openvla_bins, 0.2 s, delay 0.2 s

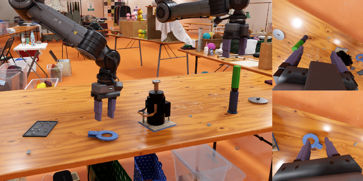R -115 92 960, -8 97 24, -72 11 -68, 47. L 409 -156 1103, 0 96 29, -83 17 -54, 94. Base. Camera 1236, -1 -96 -29

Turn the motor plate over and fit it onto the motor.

126 133 135 131 103 122 114 128 128 128 128 128 128 255 128 128 128
